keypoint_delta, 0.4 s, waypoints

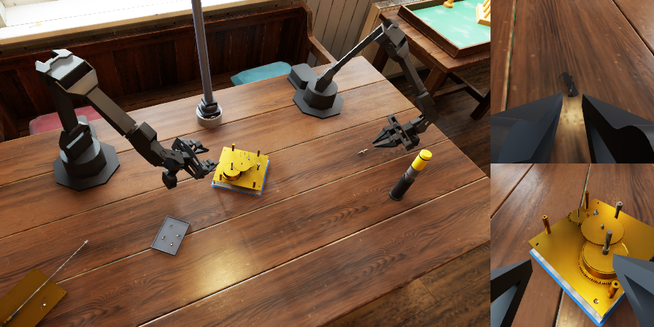R -44 888 718, 66 56 49, 60 0 -80, 60. L 561 956 874, -78 60 -17, -20 1 98, 15. Camera 1001, 6 78 62, 100 -7 0

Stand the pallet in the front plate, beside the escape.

R500500500 L473523492497497501497497501
